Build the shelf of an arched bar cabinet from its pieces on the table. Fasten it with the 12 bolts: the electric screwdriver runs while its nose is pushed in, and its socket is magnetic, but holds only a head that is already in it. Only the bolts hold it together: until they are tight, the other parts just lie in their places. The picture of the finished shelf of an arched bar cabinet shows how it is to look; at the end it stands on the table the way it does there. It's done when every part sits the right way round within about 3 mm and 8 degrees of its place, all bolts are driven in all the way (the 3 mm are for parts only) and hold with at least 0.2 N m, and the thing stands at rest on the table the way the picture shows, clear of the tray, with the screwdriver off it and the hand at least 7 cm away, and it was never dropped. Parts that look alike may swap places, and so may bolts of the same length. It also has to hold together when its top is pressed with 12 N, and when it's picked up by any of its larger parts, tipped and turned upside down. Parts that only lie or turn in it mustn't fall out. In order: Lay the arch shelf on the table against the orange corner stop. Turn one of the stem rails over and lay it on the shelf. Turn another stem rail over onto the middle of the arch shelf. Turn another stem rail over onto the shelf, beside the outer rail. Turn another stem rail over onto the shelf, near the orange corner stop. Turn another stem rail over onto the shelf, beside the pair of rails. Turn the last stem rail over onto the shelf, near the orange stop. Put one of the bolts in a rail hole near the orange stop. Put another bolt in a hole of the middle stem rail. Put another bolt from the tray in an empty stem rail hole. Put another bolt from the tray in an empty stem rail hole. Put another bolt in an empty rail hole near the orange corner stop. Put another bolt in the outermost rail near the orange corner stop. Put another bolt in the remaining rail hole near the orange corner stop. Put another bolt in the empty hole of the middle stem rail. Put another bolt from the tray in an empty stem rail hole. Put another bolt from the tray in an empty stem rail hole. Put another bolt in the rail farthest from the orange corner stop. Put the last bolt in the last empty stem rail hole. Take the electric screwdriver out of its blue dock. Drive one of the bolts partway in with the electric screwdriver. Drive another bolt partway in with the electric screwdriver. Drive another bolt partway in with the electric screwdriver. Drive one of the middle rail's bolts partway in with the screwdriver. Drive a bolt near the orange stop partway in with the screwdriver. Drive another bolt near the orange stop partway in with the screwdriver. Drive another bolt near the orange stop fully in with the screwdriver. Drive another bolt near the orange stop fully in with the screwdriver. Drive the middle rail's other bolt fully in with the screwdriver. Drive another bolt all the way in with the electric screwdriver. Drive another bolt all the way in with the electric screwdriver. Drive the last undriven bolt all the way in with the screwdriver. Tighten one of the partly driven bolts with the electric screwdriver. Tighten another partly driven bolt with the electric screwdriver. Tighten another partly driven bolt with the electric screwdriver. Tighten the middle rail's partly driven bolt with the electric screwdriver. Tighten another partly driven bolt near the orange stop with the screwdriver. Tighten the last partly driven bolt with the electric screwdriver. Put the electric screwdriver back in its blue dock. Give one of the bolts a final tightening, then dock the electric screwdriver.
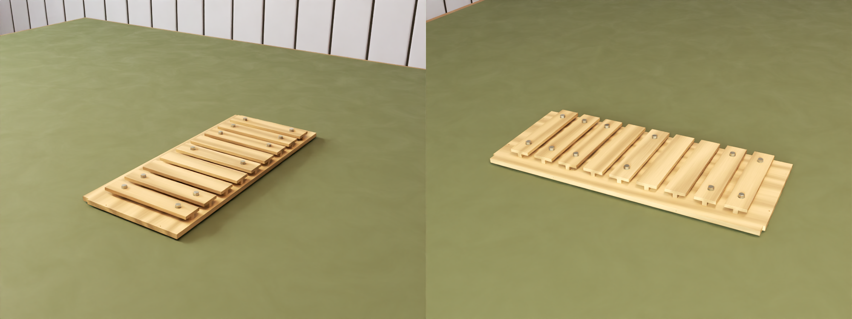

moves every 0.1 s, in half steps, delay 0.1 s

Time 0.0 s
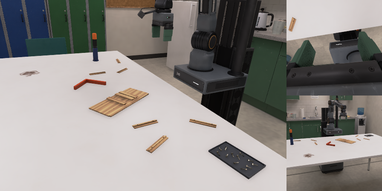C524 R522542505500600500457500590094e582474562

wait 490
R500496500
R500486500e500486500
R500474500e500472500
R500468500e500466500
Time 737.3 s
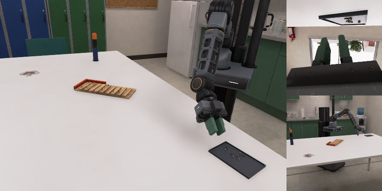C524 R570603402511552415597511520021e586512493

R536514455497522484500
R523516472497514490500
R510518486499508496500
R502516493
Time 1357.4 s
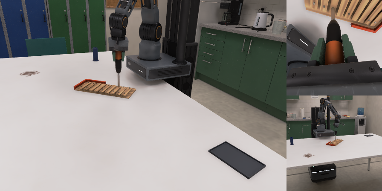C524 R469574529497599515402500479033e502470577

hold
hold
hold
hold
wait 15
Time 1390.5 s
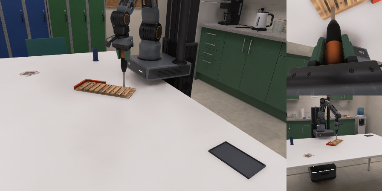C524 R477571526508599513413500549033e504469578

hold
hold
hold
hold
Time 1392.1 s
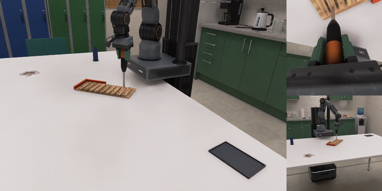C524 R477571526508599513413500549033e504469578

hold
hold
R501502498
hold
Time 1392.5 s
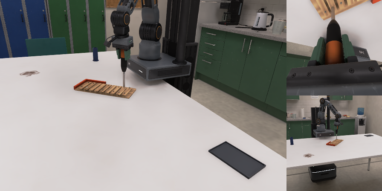C524 R477571526507599513413500549033e504469578

hold
R501500502
hold
R499498502
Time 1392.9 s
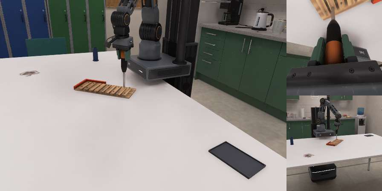C524 R478572526507599514413500549033e504469578

hold
R498498499
hold
R499498498
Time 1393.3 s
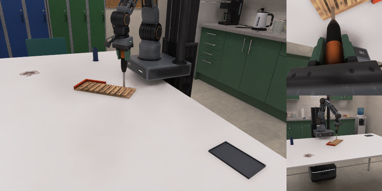C524 R477572526508599513413500549033e503469578

R501498498
hold
R502498499
R501498502498500501500
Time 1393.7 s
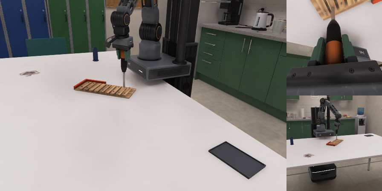C524 R477572526508599514413500549033e503469578

hold
hold
hold
hold
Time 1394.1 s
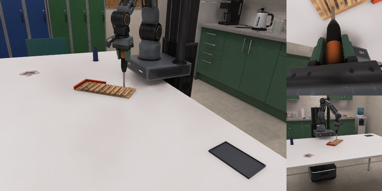C524 R477572526507599513413500549033e504469578

hold
hold
hold
hold
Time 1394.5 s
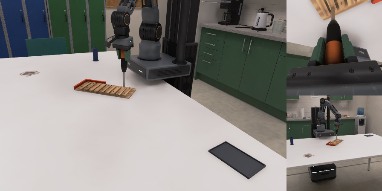C524 R477572526507599513413500549033e504469578

hold
hold
hold
hold
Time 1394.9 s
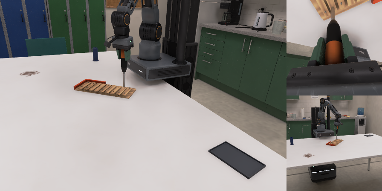C524 R477572526507599513413500549033e504469578

hold
hold
hold
hold
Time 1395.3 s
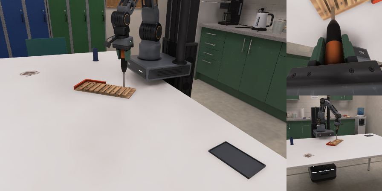C524 R477572526507599513413500549033e504469578

hold
hold
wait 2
R500500500
hold
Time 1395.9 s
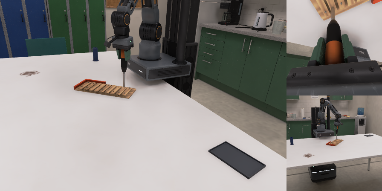C524 R477572526507599513413500549033e504469578

hold
R500502500
hold
R500498500
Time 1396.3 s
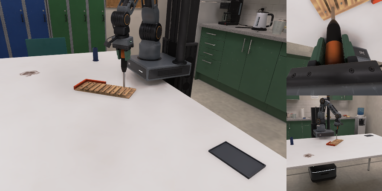C524 R477572526507599513413500549033e504469578

hold
hold
hold
hold
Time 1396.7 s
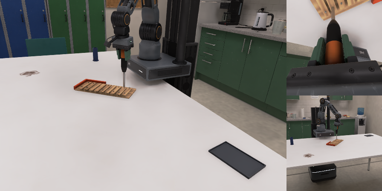C524 R478572526507599513413500549033e504469578

hold
hold
hold
hold
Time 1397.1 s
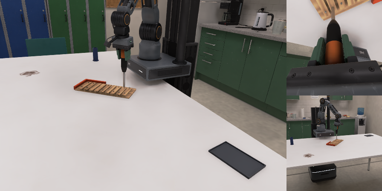C524 R478572526507599513413500549033e504469578

hold
hold
hold
hold
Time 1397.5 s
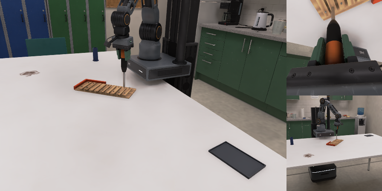C524 R478572526507599513413500549033e504469578

hold
hold
hold
hold
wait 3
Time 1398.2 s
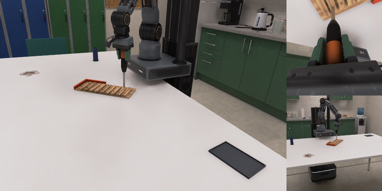C524 R478572526507599513413500549033e504469578

hold
hold
R498500501
R498502501
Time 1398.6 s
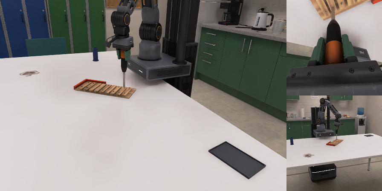C524 R477572526507599513413500549033e504469578

R500504500
R500506500
R500506500
R500506500
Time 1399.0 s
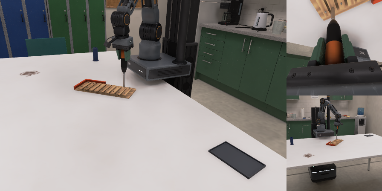C524 R477572526507599513413500549033e503469578

R500508500
R500508500
hold
hold
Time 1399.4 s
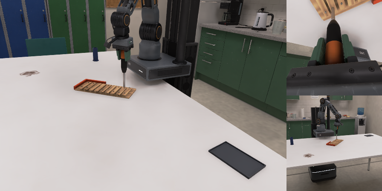C524 R478573526508599513413501549033e503469578

R498508501
R500506500
hold
hold
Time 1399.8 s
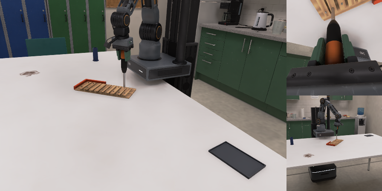C524 R477573526508599513413500549033e503469578

hold
hold
hold
hold
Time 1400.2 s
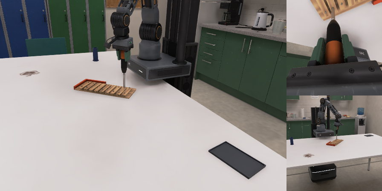C524 R477573526508599513413500548033e503469577

hold
hold
hold
hold
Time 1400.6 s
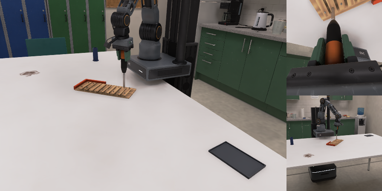C524 R477573526507599513413500549033e503469577

hold
hold
hold
hold
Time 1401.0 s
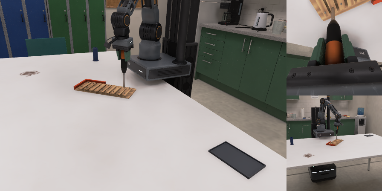C524 R477573526507599513413500549033e503469577

hold
hold
hold
hold
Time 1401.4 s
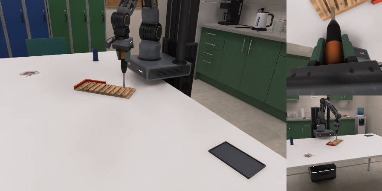C524 R477573526507599513413500549033e503469577

hold
hold
hold
hold
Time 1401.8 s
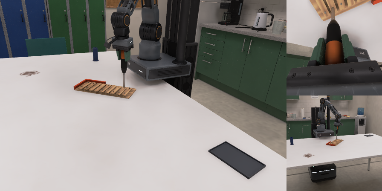C524 R477573526507599513413500549033e503469577

hold
hold
hold
hold
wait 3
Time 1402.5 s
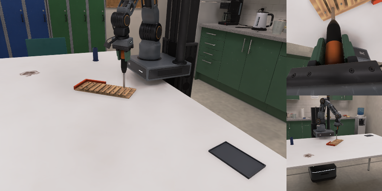C524 R477573526507599513413500549033e503469577

hold
hold
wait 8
R501506502
hold
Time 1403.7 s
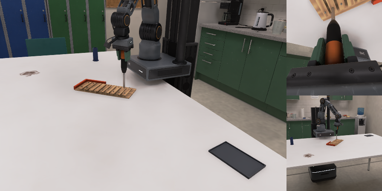C524 R477573526507599513413500549033e503469577

R500506500
R500508500
hold
hold
